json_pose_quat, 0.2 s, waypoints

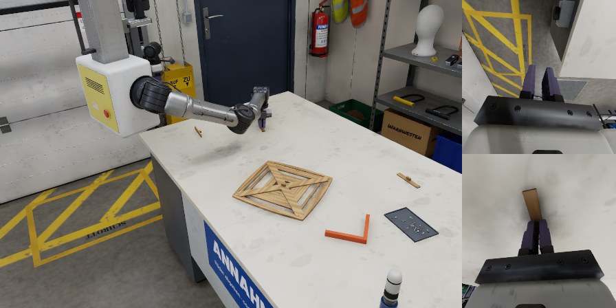R 647 -179 17, 0 1 -100, 83 -56 0, 7. L 380 340 209, 0 0 -100, -34 -94 0, 16. Base. Camera -618 -1428 896, 55 66 -51, 74 -67 -6
{"right": {"position": [0.647, -0.179, 0.017], "rotation": [0.003, -0.883, -0.470, -0.001], "gripper": 0.007}, "left": {"position": [0.380, 0.340, 0.209], "rotation": [0.000, -0.985, 0.173, 0.001], "gripper": 0.016}, "base": [0.000, 0.000, 0.000]}

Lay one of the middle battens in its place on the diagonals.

{"right": {"position": [0.647, -0.179, 0.048], "rotation": [0.003, -0.881, -0.474, -0.002], "gripper": 0.000}, "left": {"rotation": [-0.001, -0.986, 0.168, 0.002]}, "base": [0.000, 0.000, 0.001]}
